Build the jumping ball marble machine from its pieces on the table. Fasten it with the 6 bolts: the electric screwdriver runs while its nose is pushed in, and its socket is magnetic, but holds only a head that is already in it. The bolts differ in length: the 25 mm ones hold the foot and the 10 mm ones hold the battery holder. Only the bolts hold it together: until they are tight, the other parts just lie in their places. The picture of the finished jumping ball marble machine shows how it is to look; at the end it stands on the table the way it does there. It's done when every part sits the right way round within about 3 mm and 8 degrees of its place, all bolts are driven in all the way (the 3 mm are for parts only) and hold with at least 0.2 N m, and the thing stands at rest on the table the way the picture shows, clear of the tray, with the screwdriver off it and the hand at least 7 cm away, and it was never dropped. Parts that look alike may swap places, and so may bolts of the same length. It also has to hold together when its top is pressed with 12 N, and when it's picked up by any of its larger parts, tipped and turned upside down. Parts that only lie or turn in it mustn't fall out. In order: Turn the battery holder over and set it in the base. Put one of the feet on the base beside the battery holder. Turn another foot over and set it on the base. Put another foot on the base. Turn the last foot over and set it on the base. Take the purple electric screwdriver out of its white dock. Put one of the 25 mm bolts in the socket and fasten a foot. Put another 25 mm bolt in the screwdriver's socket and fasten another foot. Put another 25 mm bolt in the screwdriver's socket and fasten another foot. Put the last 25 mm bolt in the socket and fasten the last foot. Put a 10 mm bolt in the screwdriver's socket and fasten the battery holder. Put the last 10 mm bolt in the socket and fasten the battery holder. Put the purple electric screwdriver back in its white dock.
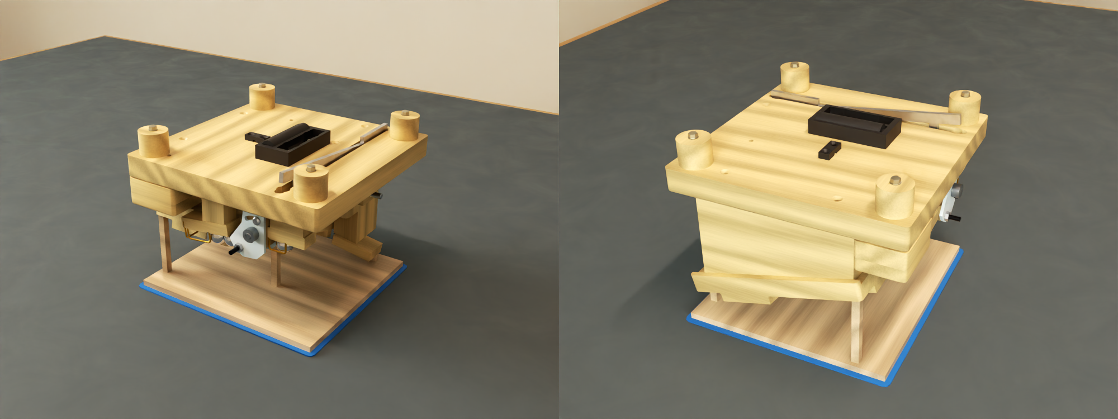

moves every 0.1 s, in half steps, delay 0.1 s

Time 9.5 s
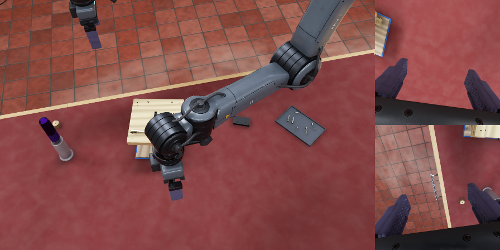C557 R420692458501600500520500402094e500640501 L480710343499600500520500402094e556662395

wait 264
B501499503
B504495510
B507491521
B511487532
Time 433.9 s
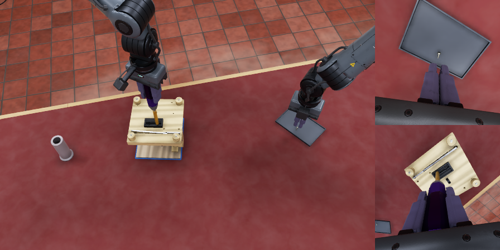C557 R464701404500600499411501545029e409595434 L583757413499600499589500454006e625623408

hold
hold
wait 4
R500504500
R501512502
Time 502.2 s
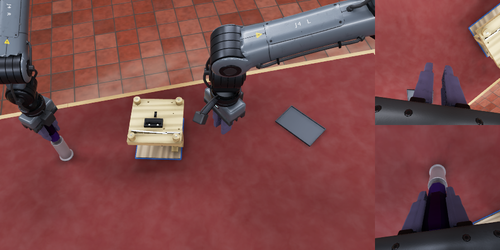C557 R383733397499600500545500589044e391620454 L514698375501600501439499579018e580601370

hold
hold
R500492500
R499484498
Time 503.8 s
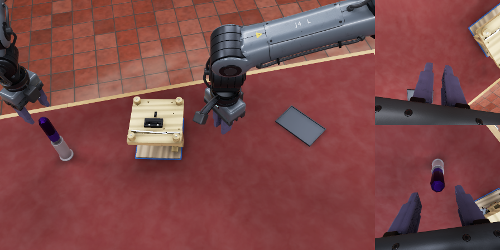C557 R383705396499600500545501589056e380602461 L514697375501600501439499579018e581601370

hold
hold
hold
hold
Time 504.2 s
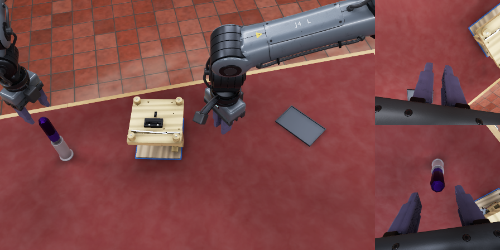C557 R383705396499600500545500589056e381602461 L514697375501600501439499579018e581601370

hold
hold
hold
hold
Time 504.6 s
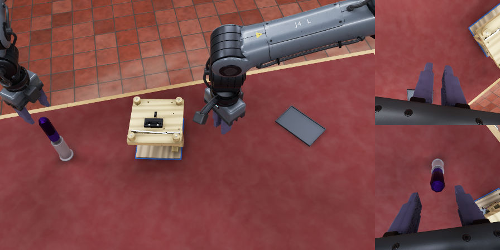C557 R383705396499600500545500589056e381602461 L514697375501600501439499579018e581601370

done
